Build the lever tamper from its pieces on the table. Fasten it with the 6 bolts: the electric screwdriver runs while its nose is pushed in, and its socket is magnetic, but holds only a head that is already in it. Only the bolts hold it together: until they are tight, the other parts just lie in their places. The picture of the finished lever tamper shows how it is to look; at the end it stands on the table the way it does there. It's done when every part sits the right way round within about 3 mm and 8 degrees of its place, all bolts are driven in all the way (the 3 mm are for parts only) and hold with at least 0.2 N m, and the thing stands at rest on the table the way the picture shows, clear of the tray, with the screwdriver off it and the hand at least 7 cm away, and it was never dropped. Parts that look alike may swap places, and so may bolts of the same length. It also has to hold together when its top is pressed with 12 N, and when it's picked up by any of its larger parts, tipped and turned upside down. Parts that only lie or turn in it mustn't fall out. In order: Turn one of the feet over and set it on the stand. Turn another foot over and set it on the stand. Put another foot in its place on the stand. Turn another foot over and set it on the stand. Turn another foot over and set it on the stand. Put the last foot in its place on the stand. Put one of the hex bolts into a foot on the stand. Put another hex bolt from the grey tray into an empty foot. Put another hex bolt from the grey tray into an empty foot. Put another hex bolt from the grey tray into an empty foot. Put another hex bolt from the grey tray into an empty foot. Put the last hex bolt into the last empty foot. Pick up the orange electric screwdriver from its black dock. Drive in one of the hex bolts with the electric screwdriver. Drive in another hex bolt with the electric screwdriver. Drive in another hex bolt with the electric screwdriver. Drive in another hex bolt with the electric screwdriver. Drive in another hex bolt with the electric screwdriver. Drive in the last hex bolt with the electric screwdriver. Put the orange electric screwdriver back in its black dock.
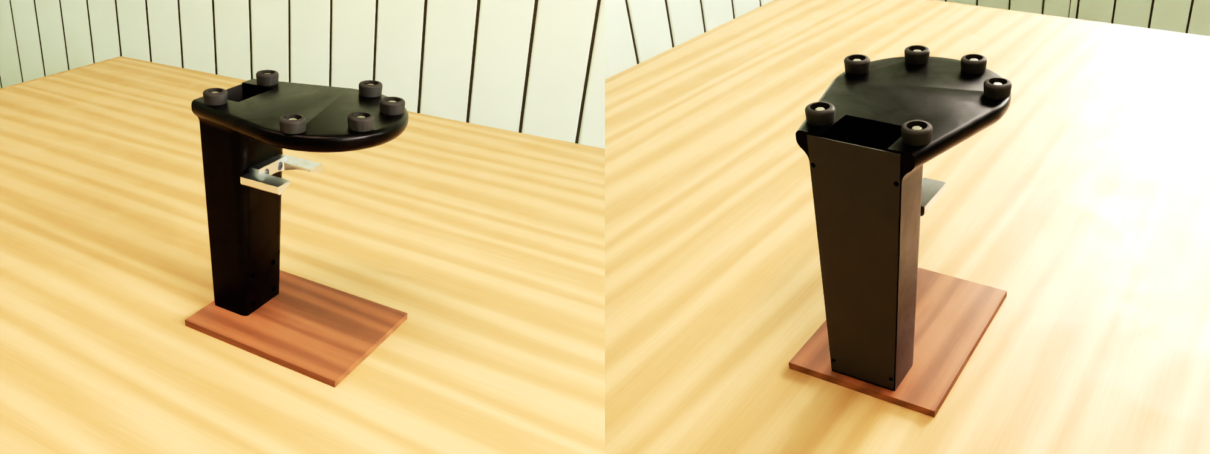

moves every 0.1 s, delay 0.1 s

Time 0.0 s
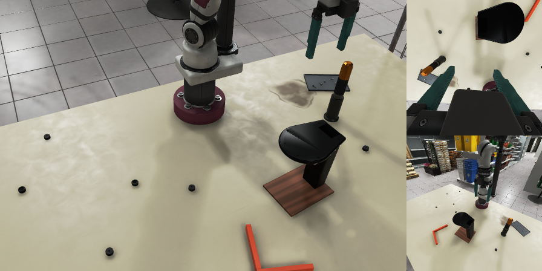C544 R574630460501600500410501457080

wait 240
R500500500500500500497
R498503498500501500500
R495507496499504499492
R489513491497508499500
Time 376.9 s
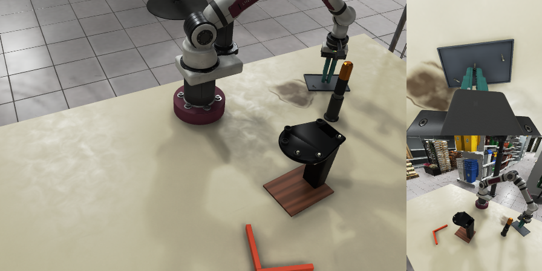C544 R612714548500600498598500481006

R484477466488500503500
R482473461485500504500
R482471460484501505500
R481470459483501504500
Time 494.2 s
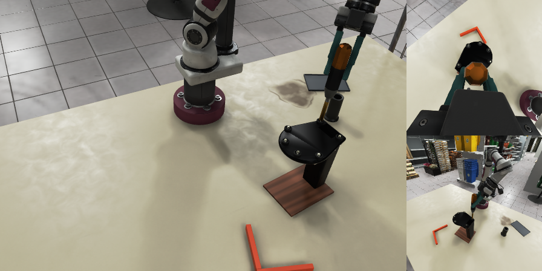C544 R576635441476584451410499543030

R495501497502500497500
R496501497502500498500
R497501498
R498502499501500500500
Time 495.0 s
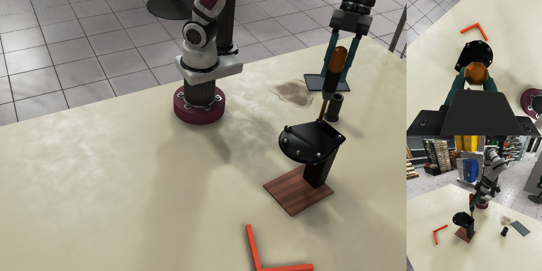C544 R575635440479586454410501543030

R500505500
hold
hold
hold
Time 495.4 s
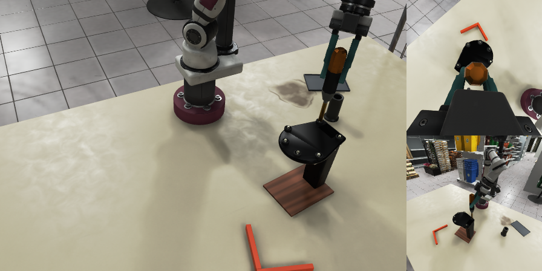C544 R575636440479586454410501543030

hold
hold
R499503500
hold
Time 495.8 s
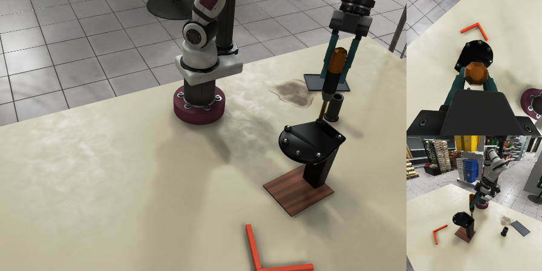C544 R575636440479586454410501543030

hold
hold
R500503500
hold
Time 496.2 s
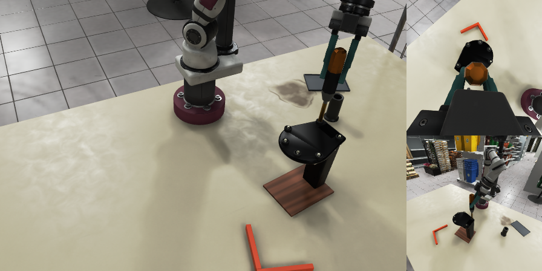C544 R575636440479586454410501543030

hold
hold
R499504500
hold
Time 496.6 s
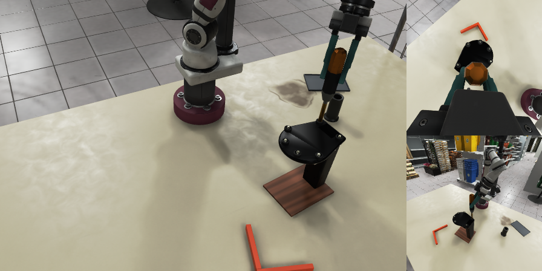C544 R575636440479586454410501543030

hold
R500503500
hold
R500504500
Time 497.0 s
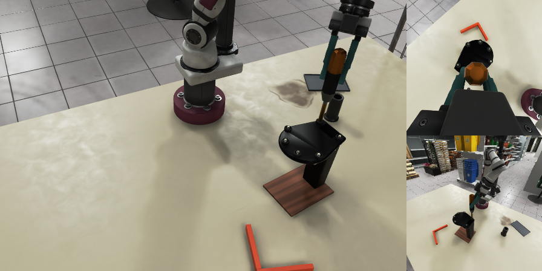C544 R575637440479586454410501543030

hold
R500504499
hold
hold
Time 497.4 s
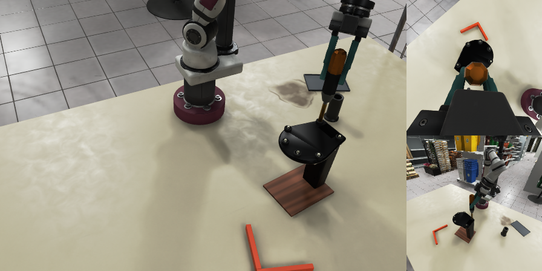C544 R575637440479586454410500543030

R500504500
hold
hold
R499504500
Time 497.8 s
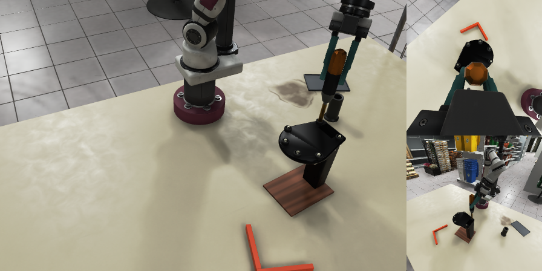C544 R575637440479586454410500543030

hold
hold
R500505499
hold
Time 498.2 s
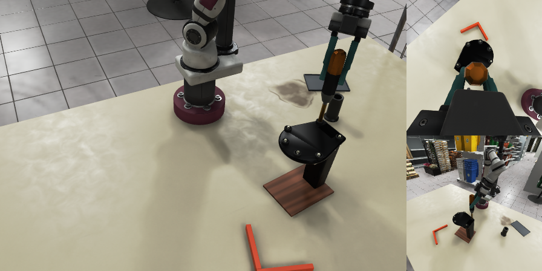C544 R575637440479586454409501543030

R500505500500501500500
hold
hold
hold
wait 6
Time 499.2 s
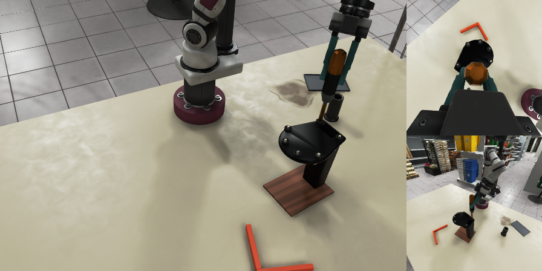C544 R575637440479586454410501543030

hold
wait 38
R500504499
R500500499
R500496499
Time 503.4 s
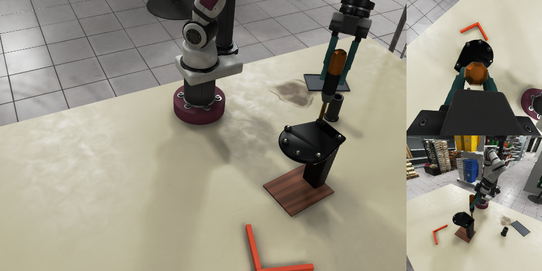C544 R575637440479586454410500543030

R500493500
R499490500
R497485499500498500500
R492486497500495500500
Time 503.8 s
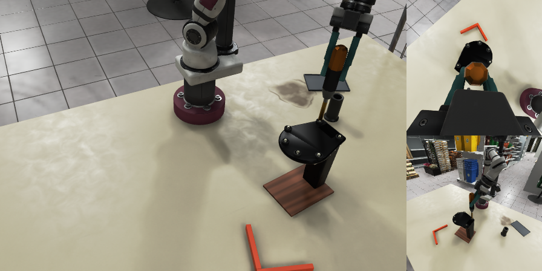C544 R574633440479586454409501542030

R483490494500490500500
R476494492500486500500
R472496491500484500500
R472496490500484501500
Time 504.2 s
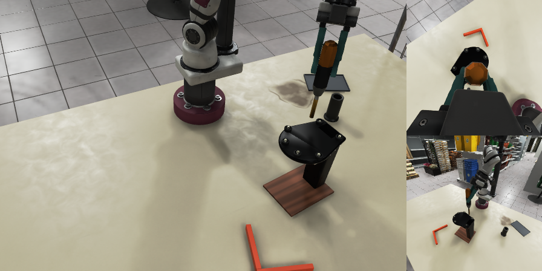C544 R565630436489586451403501523030

R474496491500485501500
R478497493500487501500
R485498495500491500500
R491499497500495500500
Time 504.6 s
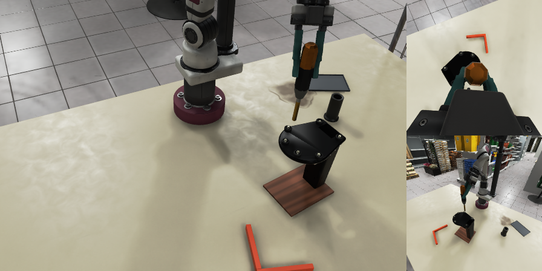C544 R556629433499587450400501504030

hold
R499499500
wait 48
R500500500
R501503502498500501500
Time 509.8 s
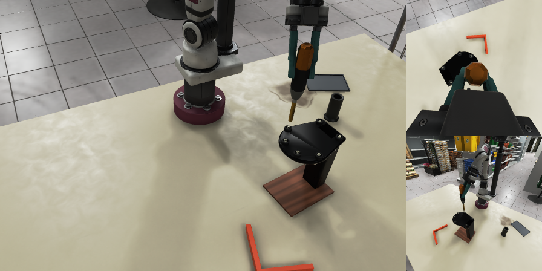C544 R555629432499586450400501503030

R501505504497500501500
R501506505497500500500
R501507505498500500500
R500506503
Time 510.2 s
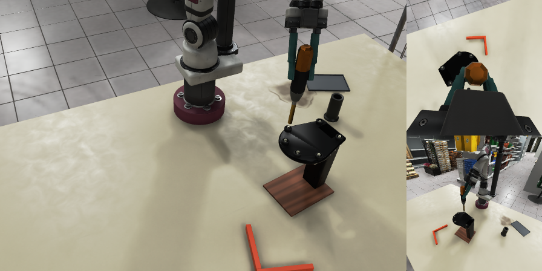C544 R555632434499584446400500503030

R500504501500500501500
R500502500
R500501500
R500501500
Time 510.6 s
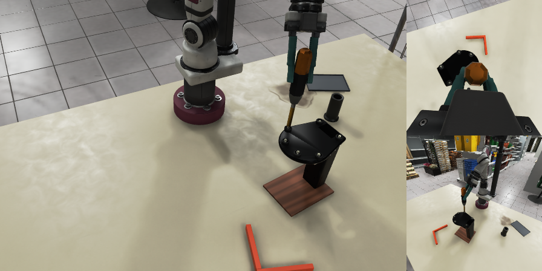C544 R555634434498584446400499503030

hold
hold
hold
R500500500
hold
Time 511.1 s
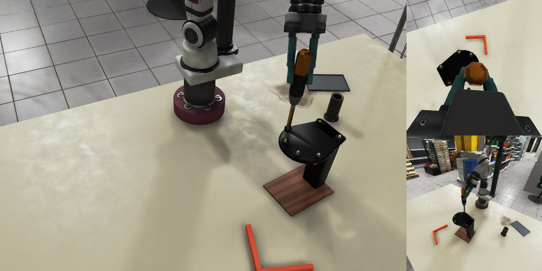C544 R555634434498584446400499503030

hold
R500500501
hold
hold
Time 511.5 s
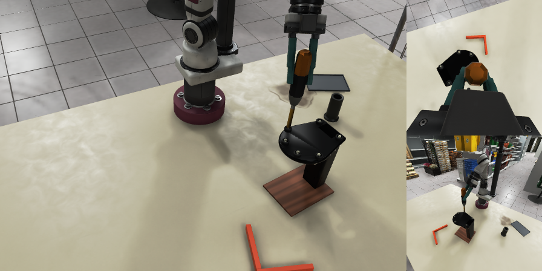C544 R555635434498584446400499503030

hold
R500500500
hold
hold
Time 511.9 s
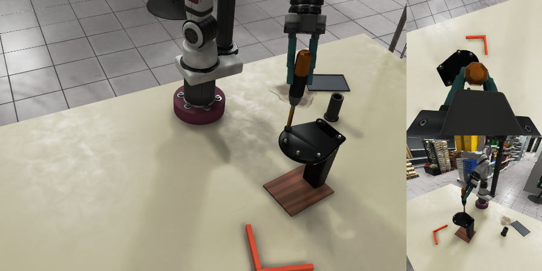C544 R555635434498584445400499503030

hold
hold
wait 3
R500499499501500500500
R500500498503500499500
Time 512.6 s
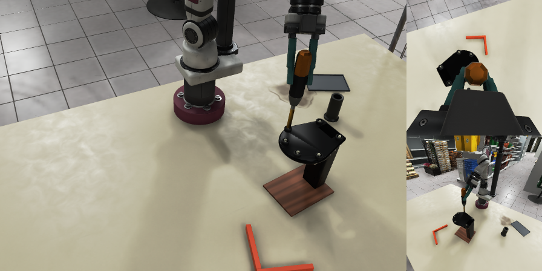C544 R555635434498584445400499503030

R499500496503500499500
R499501496503500499500
R499502497
hold
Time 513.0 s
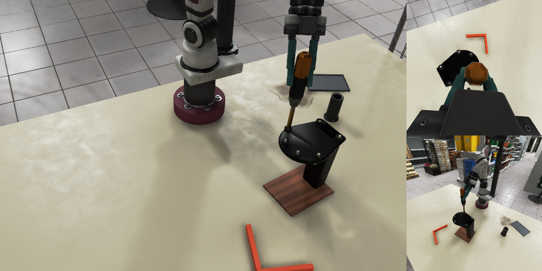C544 R555635433499586449400500503030

R500503500
R500504500
hold
R500504500
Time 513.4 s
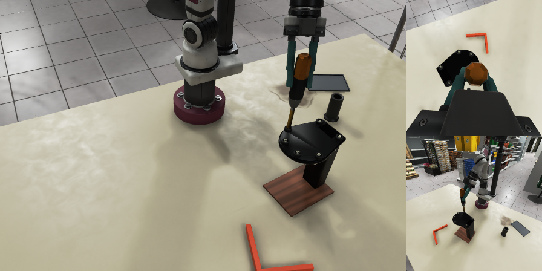C544 R555635433499586449400500503030

hold
R500505500
hold
hold
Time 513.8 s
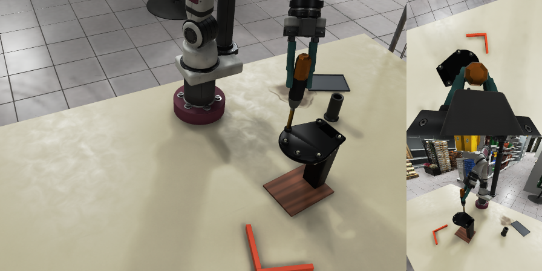C544 R555636433499586449400500503030

hold
hold
hold
hold
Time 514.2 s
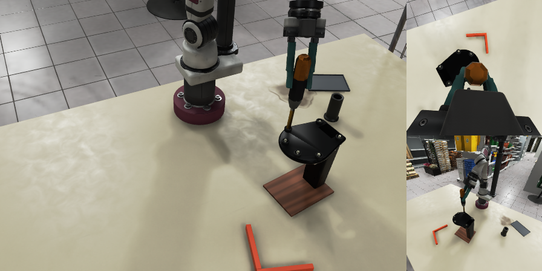C544 R555636433499586449400500503030

hold
hold
hold
hold
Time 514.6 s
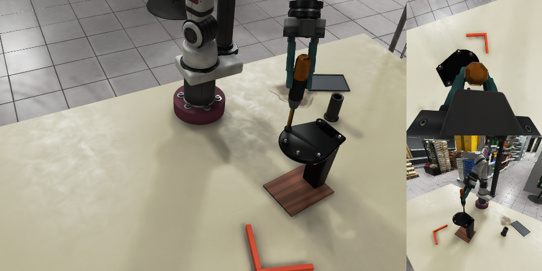C544 R555636433499586449400500503030

hold
R500504500
hold
R500503500501500500500
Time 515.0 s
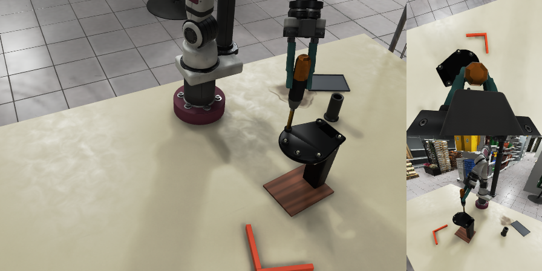C544 R555636433499586449400500503030

hold
R500504500
hold
hold
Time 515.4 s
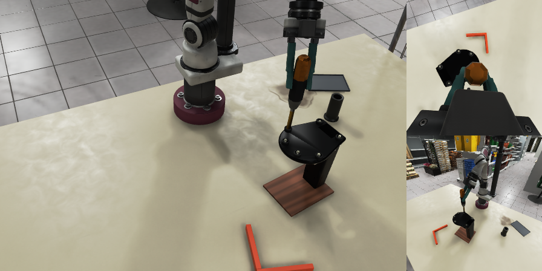C544 R555637433499586449400500503030

hold
hold
hold
R500504500
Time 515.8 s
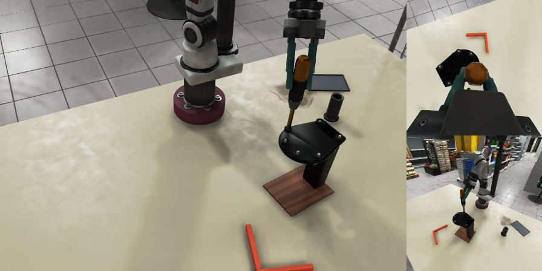C544 R555637433499586449400500503030

hold
hold
hold
R499504500
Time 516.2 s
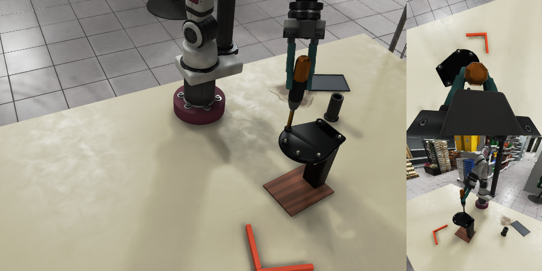C544 R555637433499586449400500503030

hold
hold
R500504500
hold
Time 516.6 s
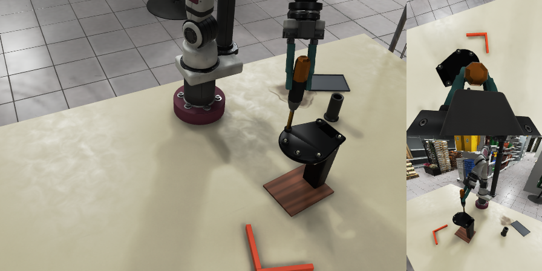C544 R555637433500586449400501502030

hold
hold
hold
hold
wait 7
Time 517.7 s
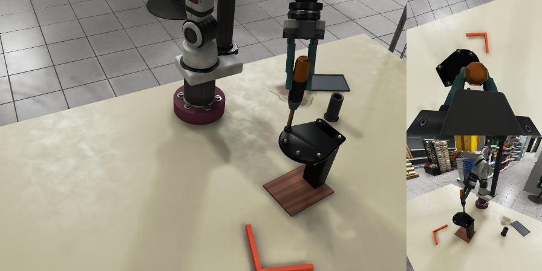C544 R555637433499586449400500503030

hold
hold
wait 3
R500501500
R500496500
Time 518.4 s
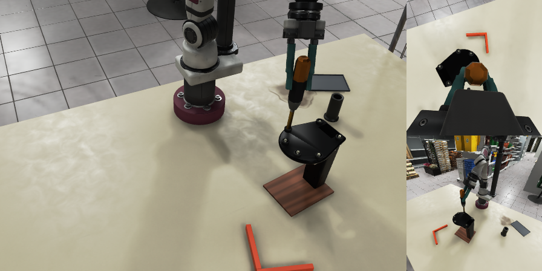C544 R555637433499586449400500503030

R500492500
R499489500
R499485497
R497485491
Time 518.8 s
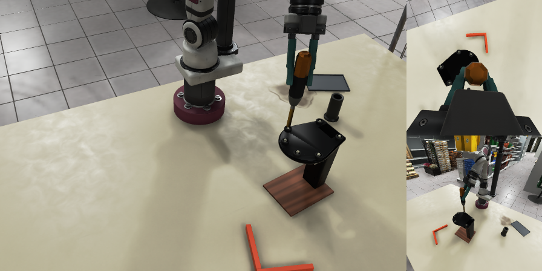C544 R554633433499587450400500503030

R494489482
R492493475
R493496478
R495497485
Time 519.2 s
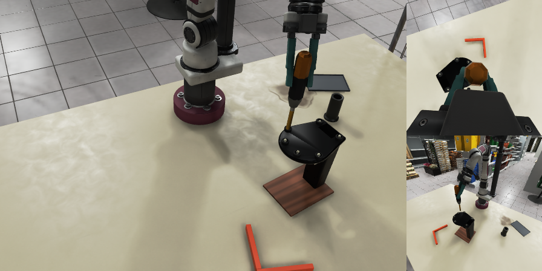C544 R552629423499587450400500503030

R498498493
hold
R500499500
hold
R500499500
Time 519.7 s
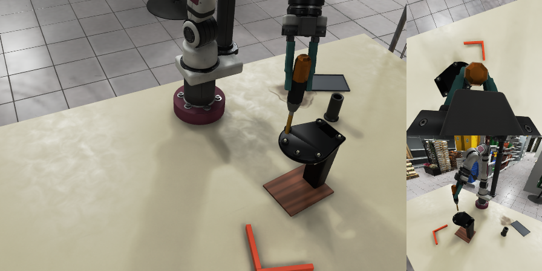C544 R551629421499586450400500503030

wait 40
R500500500
R499504499501500499500
R499507498
R498507498501500499500
R499506499501500499500
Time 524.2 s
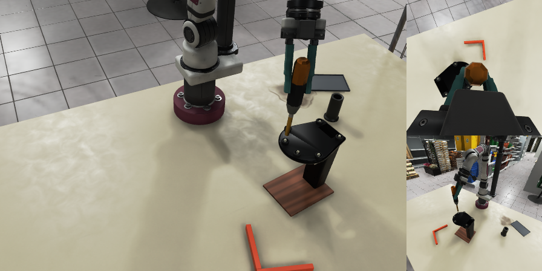C544 R551631421500587451400501503030

R500505500
R500503500
R500502500
hold
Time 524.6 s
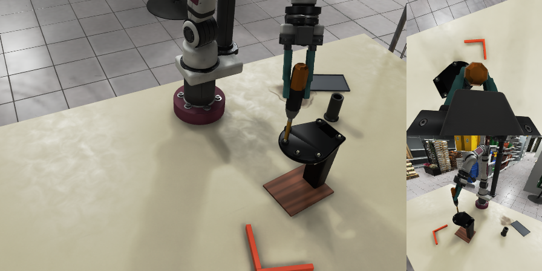C544 R551634420500587451400502503030

R500500500
R500500500
hold
R500500500
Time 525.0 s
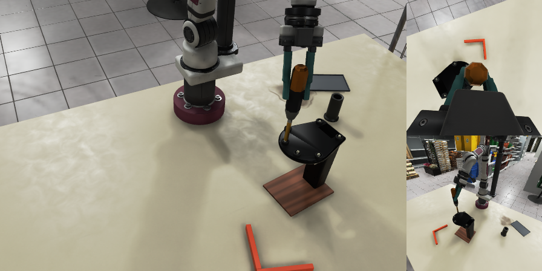C544 R551634420500587451400502503030

hold
hold
R500501500
hold
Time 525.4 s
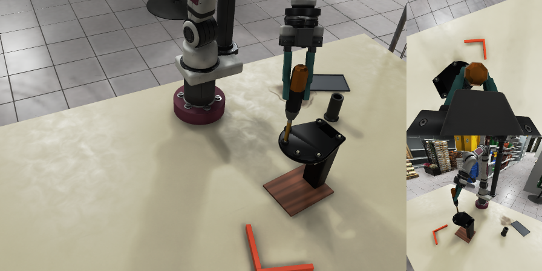C544 R551634420501587451400502503030

hold
hold
hold
hold
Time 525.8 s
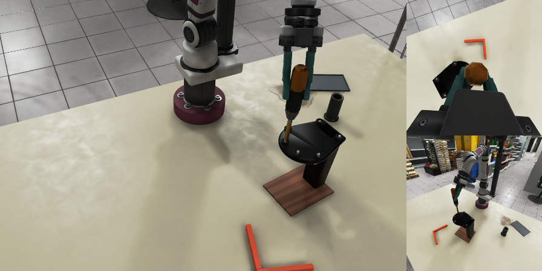C544 R551634420501587452400502503030

R500501500
hold
hold
hold
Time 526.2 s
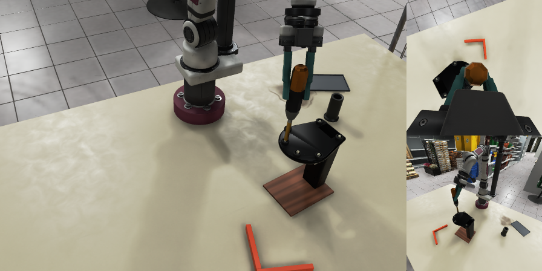C544 R551634420501587452400502503030

hold
hold
R500501500500501500500
R499500500500503500500
R499500500500505501500
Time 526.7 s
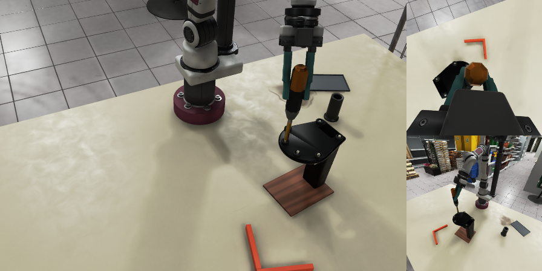C544 R551634421500588452400502504030

R499499500500507501500
R500499500500509500500
R500499499500509500500
R499499500500510500500
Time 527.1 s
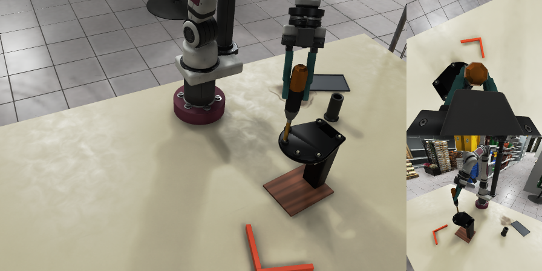C544 R550634421494588453401502515030

R500499500500510500500
R500499500500510500500
R500499500500510500500
R500500500499509500500
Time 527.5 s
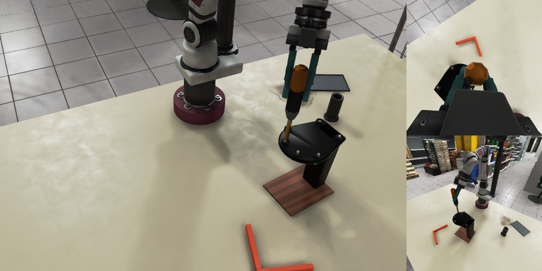C544 R550634420487588454405501530030

R500500500499508500500
R499500500500507500500
R499501500500506500500
hold
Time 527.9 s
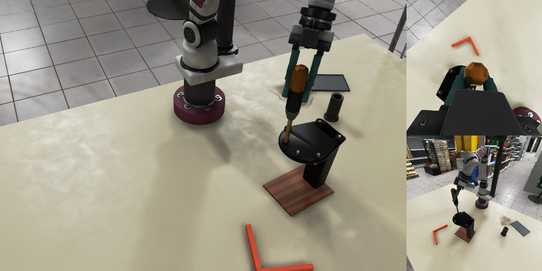C544 R550634421482588456408501540030

R500501500500501501500
R500501500
hold
R500501500500500500500
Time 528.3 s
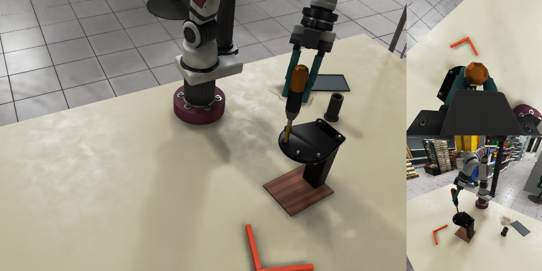C544 R550634421480588456410501543030

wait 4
R500500500
R500498500
R500495500
R500491501499500500500
